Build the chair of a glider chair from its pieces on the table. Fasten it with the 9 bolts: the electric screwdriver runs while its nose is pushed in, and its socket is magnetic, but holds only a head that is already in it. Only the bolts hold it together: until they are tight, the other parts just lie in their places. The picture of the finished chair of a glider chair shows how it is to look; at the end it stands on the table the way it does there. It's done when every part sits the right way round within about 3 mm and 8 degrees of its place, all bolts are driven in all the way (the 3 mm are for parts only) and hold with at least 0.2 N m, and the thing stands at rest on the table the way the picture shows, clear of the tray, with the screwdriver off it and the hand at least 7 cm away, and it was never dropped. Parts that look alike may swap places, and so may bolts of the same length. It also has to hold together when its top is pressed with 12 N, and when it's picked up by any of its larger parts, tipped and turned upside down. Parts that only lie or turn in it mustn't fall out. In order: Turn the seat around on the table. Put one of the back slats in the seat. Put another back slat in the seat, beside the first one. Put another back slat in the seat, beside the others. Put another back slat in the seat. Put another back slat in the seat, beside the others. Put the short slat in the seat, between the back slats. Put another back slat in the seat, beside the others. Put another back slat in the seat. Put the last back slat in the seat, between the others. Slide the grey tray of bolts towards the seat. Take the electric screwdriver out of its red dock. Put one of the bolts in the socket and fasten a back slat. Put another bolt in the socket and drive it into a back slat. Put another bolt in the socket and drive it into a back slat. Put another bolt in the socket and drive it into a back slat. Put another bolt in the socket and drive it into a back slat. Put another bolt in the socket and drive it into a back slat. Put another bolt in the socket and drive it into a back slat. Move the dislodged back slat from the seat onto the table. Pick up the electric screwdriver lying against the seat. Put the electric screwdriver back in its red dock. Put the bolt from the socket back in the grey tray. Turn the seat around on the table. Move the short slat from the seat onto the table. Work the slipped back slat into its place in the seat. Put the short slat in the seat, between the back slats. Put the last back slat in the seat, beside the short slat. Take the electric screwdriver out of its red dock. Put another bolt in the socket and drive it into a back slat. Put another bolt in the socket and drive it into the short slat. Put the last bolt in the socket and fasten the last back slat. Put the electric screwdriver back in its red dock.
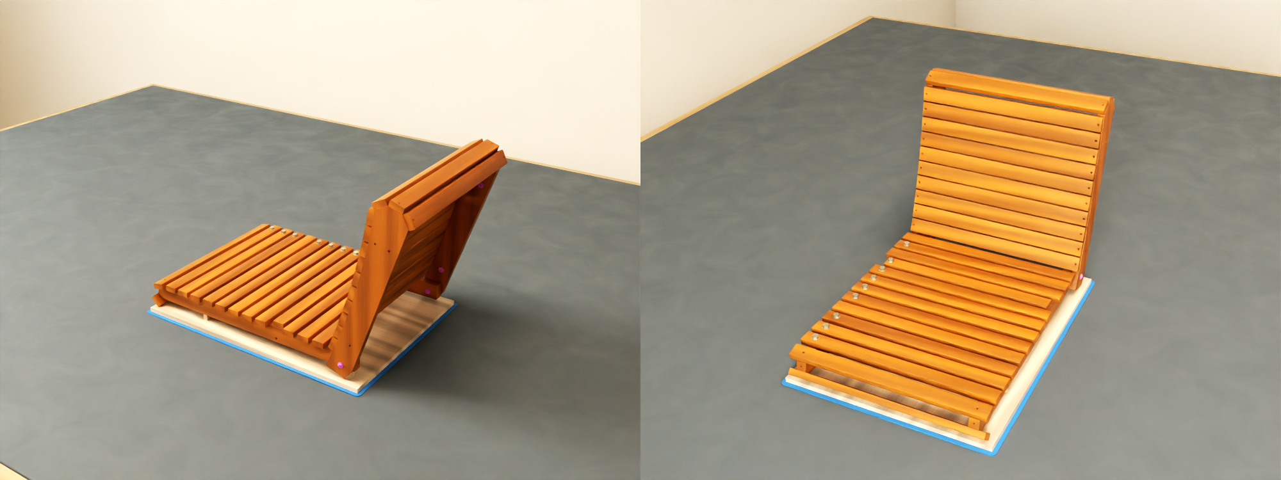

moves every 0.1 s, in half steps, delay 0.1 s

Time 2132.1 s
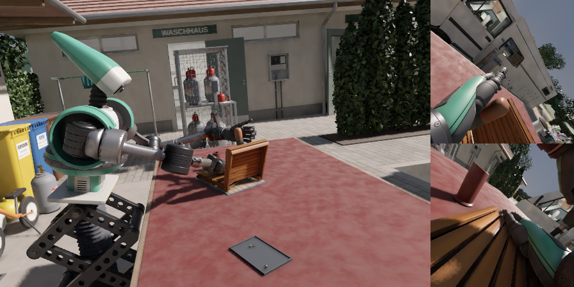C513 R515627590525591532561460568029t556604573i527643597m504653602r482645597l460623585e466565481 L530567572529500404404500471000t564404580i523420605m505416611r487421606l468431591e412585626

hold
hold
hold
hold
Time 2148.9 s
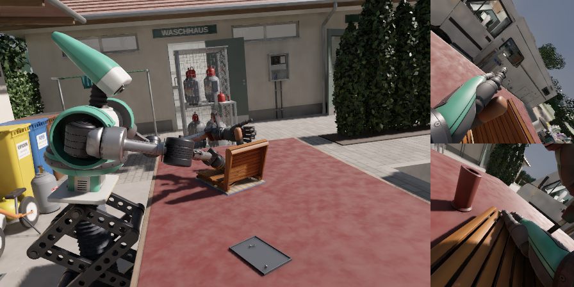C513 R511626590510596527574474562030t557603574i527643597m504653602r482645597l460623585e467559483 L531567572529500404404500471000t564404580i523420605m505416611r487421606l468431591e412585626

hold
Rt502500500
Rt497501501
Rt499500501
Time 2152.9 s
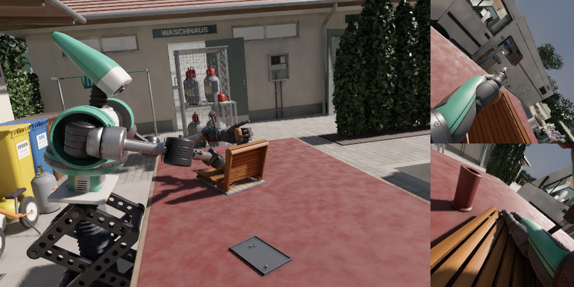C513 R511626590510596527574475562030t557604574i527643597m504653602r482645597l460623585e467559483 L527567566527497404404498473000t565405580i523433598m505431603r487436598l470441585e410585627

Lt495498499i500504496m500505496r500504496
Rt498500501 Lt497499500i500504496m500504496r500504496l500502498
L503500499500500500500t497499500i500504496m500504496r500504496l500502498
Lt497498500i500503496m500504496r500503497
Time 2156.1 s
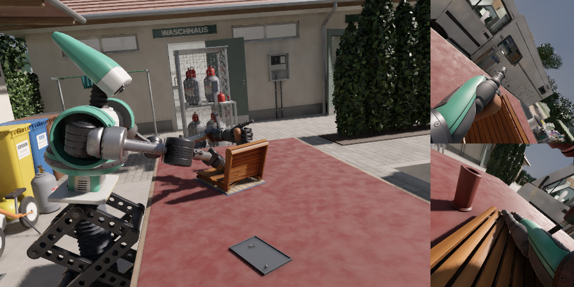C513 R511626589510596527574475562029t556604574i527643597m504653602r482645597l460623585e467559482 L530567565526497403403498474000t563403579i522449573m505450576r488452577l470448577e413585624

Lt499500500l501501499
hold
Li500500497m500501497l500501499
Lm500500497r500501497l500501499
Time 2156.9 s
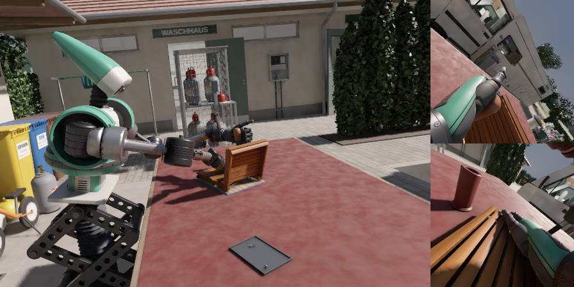C513 R511626590510596527574475562029t557604574i527643597m504653602r482645597l460623585e467559483 L530567565526497403403498474000t563404579i522448569m505450574r488453576l471450576e414586624

Rt499500501 Lt499500501i501500498l500501499
Lt501501501r500501497
Lt500500501i500500498m500500497
Rt500500501 Lm500500497l500501499
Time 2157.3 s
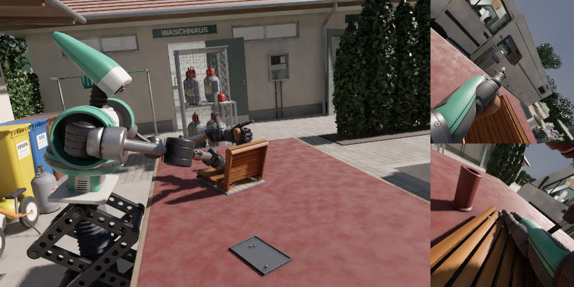C513 R511626589510596527574474562029t556604574i527643597m504653602r482645597l460623585e467559482 L530567565525497403403498475000t562403579i523448566m505449572r488453575l471451576e414586624

Li500500498
Rt498500500 Li500500498m500500497
Rt499500500 Lt501501500i500500498m500500497l500501499
Rt498500501 Lt499500500i500500498
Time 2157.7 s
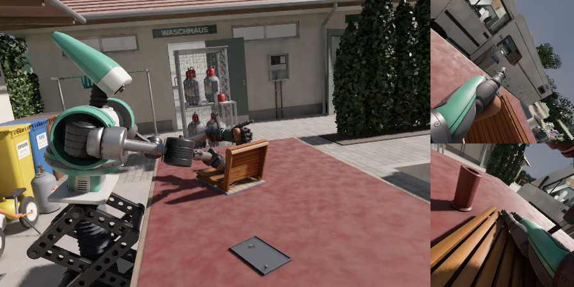C513 R511626589510596527574474562030t557604574i527643597m504653602r482645597l460623585e467559482 L530567565525497403403498475000t562403579i523449564m505447569r488453575l471451576e414586624

Lt501500500i500500498m500500497r500501498
Lt499500500
Lt498499500i500500498
Lt497499500m500500497l500501498
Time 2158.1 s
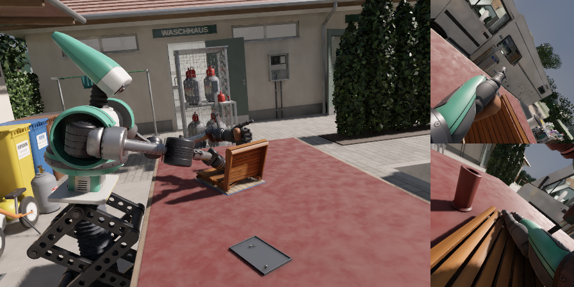C513 R511626589510596527574474562030t556604574i527643597m504653602r482645597l460623585e467559482 L530567565525497403403498475000t563403579i523449564m505447567r488454575l471452575e414586624

Lt497499500i500500497
Rt499500501 Lr500501496
Lm500500497
hold
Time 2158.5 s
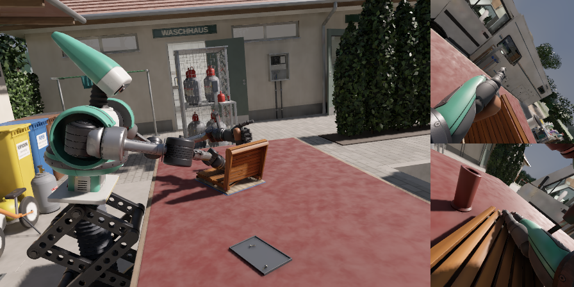C513 R511626589510596527574474562029t555604574i527643597m504653602r482645597l460623585e467559482 L530567565525497403403498475000t560402578i523449563m505447566r488454575l471452575e414586624

hold
Lt498499500i500500497
Lt501500501m500500497l500501499
Li500499497r500501497
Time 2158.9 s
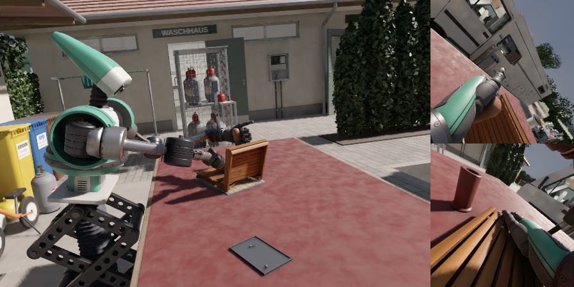C513 R511626589510596527574474562029t555604574i527643597m504653602r482645597l460623584e467559482 L530567565526497403403498474000t559402579i523450562m505449565r488454574l471452574e413586624

Rt500500501 Lt504502501m500500497
Li500500497l500501498
Lm500500497
Rt497501501 Lt502501500
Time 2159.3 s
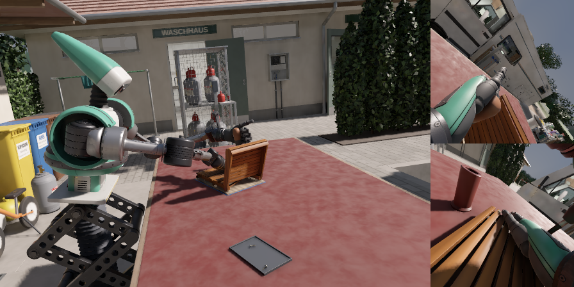C513 R511626589510596528574475562029t556604574i527643597m504653602r482645597l460623585e467559482 L530567565525497403403498475000t563403579i523451561m505449565r488454574l471453573e414586624

Rt496501501 Li501499497
Rt497501500 Lm500500497l500501498
Rt499500501
Rt502499501 Lt499500501i500500497
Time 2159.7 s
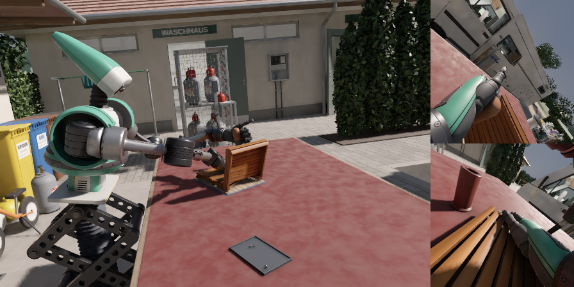C513 R511626590510596528574475562029t554605574i527643597m504653602r482645597l460623585e467560482 L530567565525497403403498475000t565404579i523451560m505450564r488454573l471453572e414586624

Lm500499497
Lt498499500l500501499
Lt497499500i500499497m500500497r500501497
hold
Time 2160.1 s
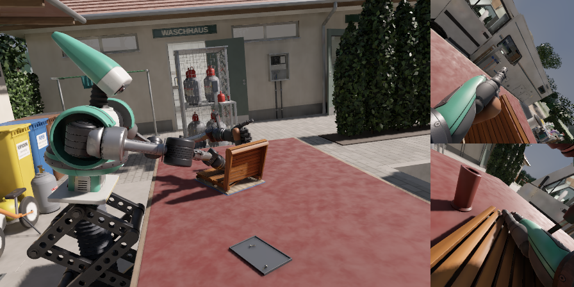C513 R511626590510596528574475562029t556604574i527643597m504653602r482645597l460623585e467559482 L530567565525497403403498475000t564404580i523452558m505450563r488454572l471454572e414586624

Rt499499501 Lt499500500l500501498
Rt499500501 Lm500499497
Rl499500501 Lt498499500i500499497r500501497
Rt499500501
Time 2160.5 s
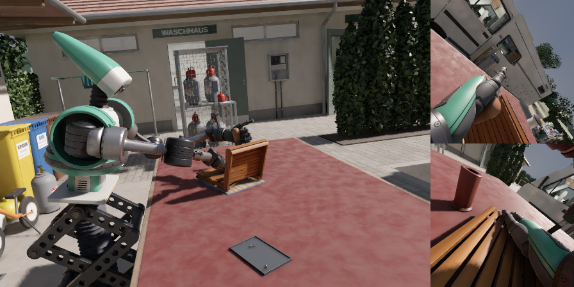C513 R511626590510596528574474562030t556604574i527643597m504653602r482645597l461623585e467560482 L530567565525497403403498475000t563404579i523452558m505450563r488454573l471454572e414586624

Lt499499500m500500497
Lr500500497
Rl500498502
Lm500499497
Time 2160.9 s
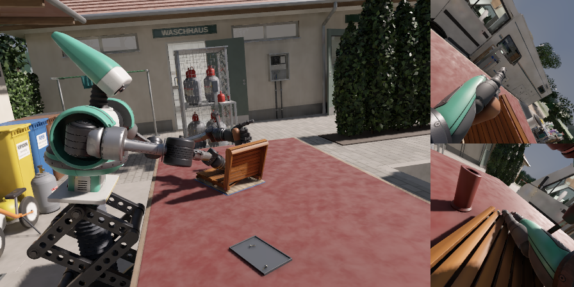C513 R511626589510596527574474562029t556604574i527643597m504653602r482645597l460624584e467559482 L530566565525497403403498475000t562403579i523453557m505451562r488455572l471454571e414586624

Ll500501498
Rl500499500 Lt499500500
hold
hold
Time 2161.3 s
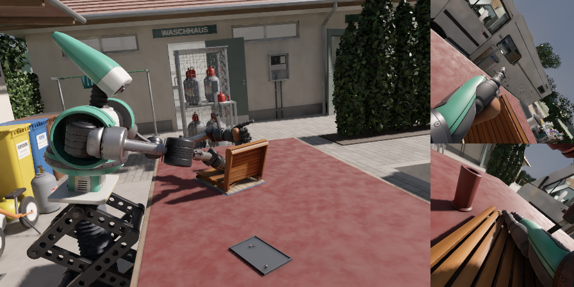C513 R511626590510596527574475562029t556604574i527643597m504653602r482645597l460622585e467559483 L530566565525497403403498475000t562403579i523453557m505451561r488454571l471454571e414586624

Rl499501500 Lr500500497
Rl500499501 Lt502501501l500500499
Rl500500501
Rl500499501 Lt499500501m500499497
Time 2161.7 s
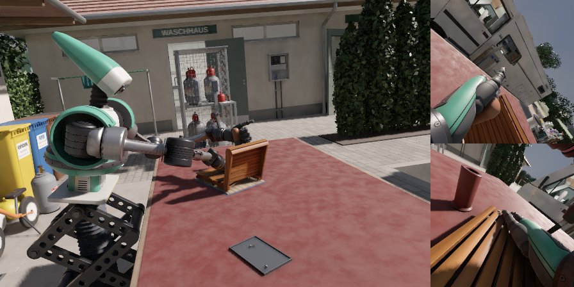C513 R511626590510596528574474562029t556604574i527643597m504653602r482645597l460624584e467559482 L530566565525497403403498475000t563403579i523453557m505451561r488453571l471454572e414586624

Lt500501500
Rl499500499 Lr500501497
Rl500499500 Ll500501498
hold
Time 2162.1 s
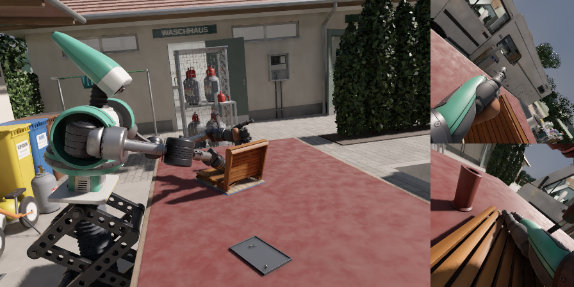C513 R511626590510596527574475562029t556604574i527643597m504653602r482645597l460623585e467559482 L530567565525497403403498475000t563404579i523453557m505451561r488453570l471454571e414586624

Rl500499501 Lt501500501
Rl500499501
Rt499499502l500501500 Lr500500497
Rl500499501 Lm500500497
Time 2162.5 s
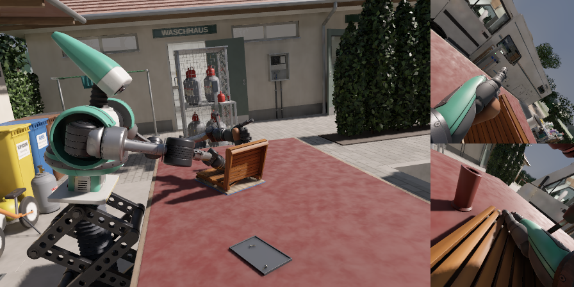C513 R511626590510596528574475562029t555604574i527643597m504653602r482645597l460622585e467560482 L530566565525497403403499475000t565404580i523453557m505451561r488453568l471455570e414586623

Rt500499502l500499501
Rl499500501 Lt499500500
Rl499500501 Li500499498m500499497r500500498
Rl499500500 Li500501504m500501504r500501504l500499502
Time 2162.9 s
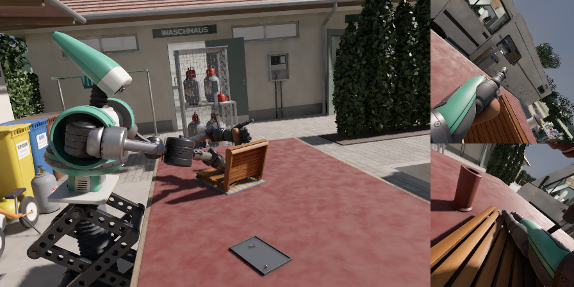C513 R511626590510596528574475562029t556604574i527643597m504653602r482645597l461622585e467559483 L530566565525497403403499475000t564404580i523453556m505452560r488452567l471455570e414586623

Rt500499501l499501499 Li499497525m500496528r500494523l500493511
Rl499501499 Li500474546m500477545r500478536l498484517
Rt499500501l500499501 Li501467542m500469542r499471532l497480517
Rl500499500 Lt501500500i501467524m500471524
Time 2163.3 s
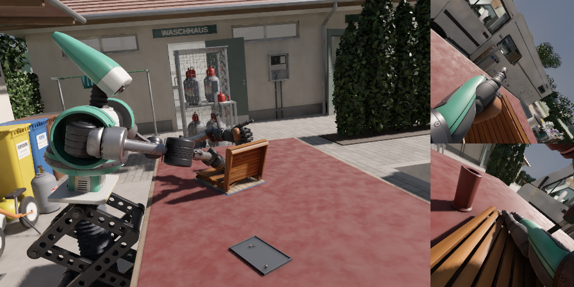C513 R511626590510596527574474562030t556604575i527643597m504653602r482645597l460625583e467559482 L530567565525497403403498475000t564404580i522452581m505450586r488447589l471448581e414586624

Rl500499500 Li500485506r499487505l499491504
Rl500499501 Li500495501m500491503
Rt500499501
Rt501499501l500501500 L498500499500502500500t499500500
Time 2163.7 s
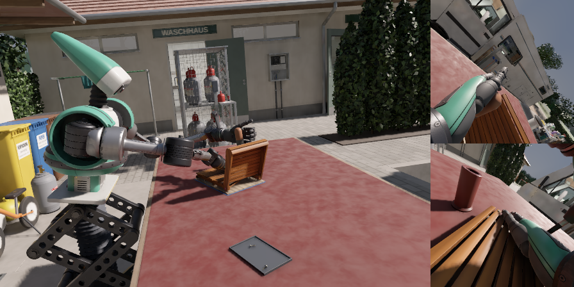C513 R511626590510596528574474562029t556604574i527643597m504653602r482645597l460623584e467560482 L530567566526497404404498474000t565404580i523420605m505418611r487422606l469432591e413585625

Rt500500501l500500501 L497500501500506500500
L499500502500508500500
L498500503498508499500
Rt501500500l500497503 L499500502498506499500
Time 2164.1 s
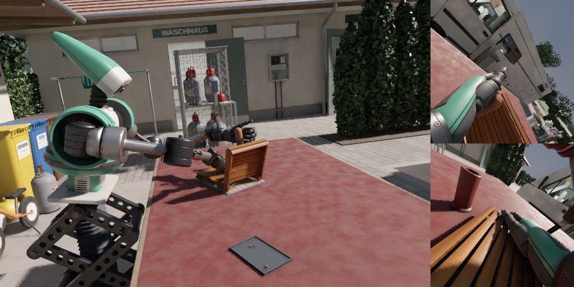C513 R511626589510596527574474562030t557603575i527643597m504653602r482645597l460624584e467559482 L529567566523498403403498477000t564404580i523420605m505416611r487421606l469432591e413586624

Rt498501500 L500500500500504500500
hold
Rt500500501l499500500 L500500500
hold
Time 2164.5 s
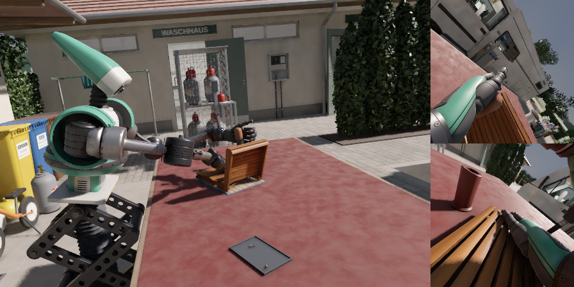C513 R511626589510596527574475562029t557604574i527643597m504653602r482645597l460622586e467559483 L529567566520497402402498480000t564404580i523420605m505416611r487421606l469432591e414586623

hold
Rt497501501
Rt498500500l500499500
Rl500500499
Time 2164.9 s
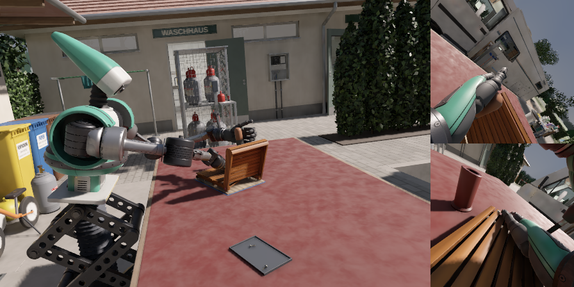C513 R511626589510596528574474562030t557604574i527643597m504653602r482645597l460623585e467560482 L529567566520497402402498480000t564404580i523420605m505416611r487421606l469432591e414586623

Rt497501500l501500500
Rt499500500
Rt499500501l500499501
Rt502499501l500499501
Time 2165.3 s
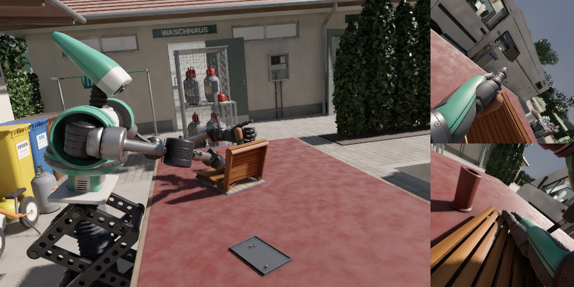C513 R511626589510595528574474562029t554605574i527643597m504653602r482645597l461623585e467560482 L529567566520497402402498480000t564405580i523420605m505416611r487421606l469432591e414586623

Rt499500501
Rt500499501
Rt500499501l499500500
Rl499500501
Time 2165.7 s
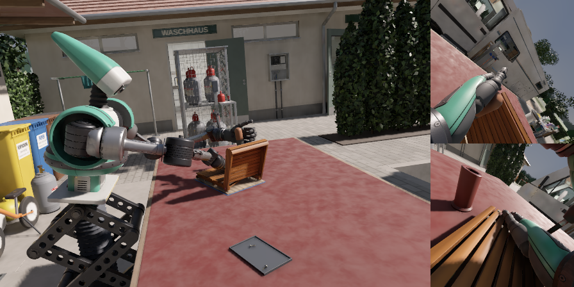C513 R511626590510596527574474562029t555604574i527643597m504653602r482645597l461622585e467559482 L529567566520497402402498480000t564405580i523420605m505416611r487421606l469432591e414586623

hold
Rt502499501l499500500
hold
Rt500500501l500499501
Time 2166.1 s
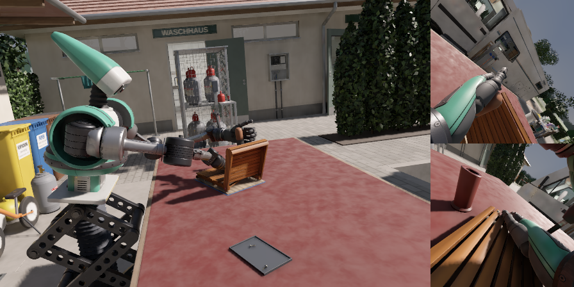C513 R511626589510596527574475562030t556604574i527643597m504653602r482645597l460624584e467559483 L529567566520497402402498480000t564405580i523420605m505416611r487421606l469432591e414586623

Rt499501500
Rl500499501
Rl500500499
Rl500499500
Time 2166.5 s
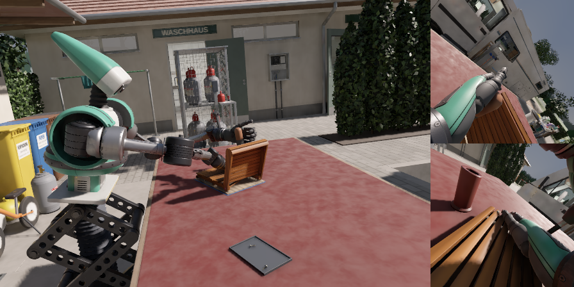C513 R511626590510596527574475563030t556604574i527643597m504653602r482645597l460623585e467559483 L529567566520497402402498480000t565405580i523420605m505416611r487421606l469432591e414586623

Rl500500499
Rl500499500
Rl499500498
Rl499500498
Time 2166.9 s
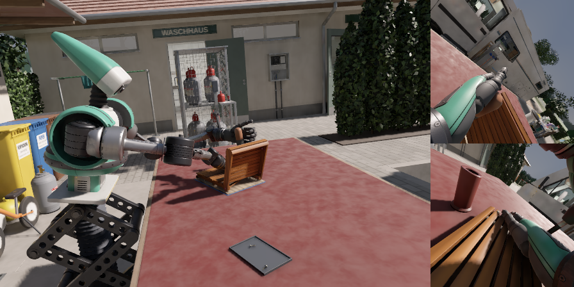C513 R511625589510596527574475563029t556604574i527643597m504653602r482645597l461623586e467559483 L529567566520497402402498480000t565405580i523420605m505416611r487421606l469432591e414586623

Rl499500497
Rl499501497
Rl499501496
Rl499502496
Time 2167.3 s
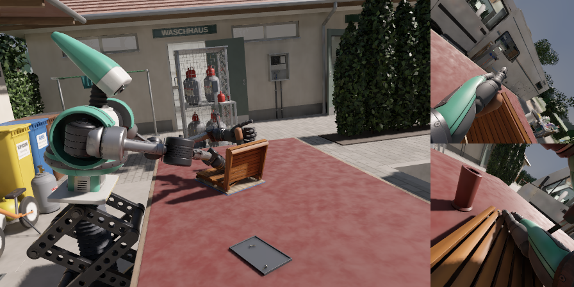C513 R511626590510596527574475563029t556604574i527643597m504653602r482645597l460623584e467559483 L529567566520497402402498480000t564405580i523420605m505416611r487421606l469432591e414586623

Rl499500500
Rl500499501
Rl500499503
Rl501498503
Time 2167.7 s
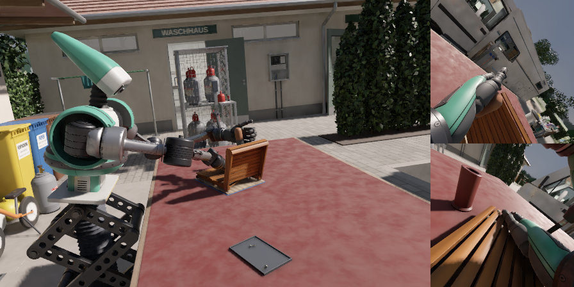C513 R511626590510596527574475562029t556604574i527643597m504653602r482645597l459624582e467559483 L529567566520497402402498480000t564405580i523420605m505416611r487421606l469432591e414586623

Rl501498503
Rt499499501l500499502
Rl500499501
Rl500500501
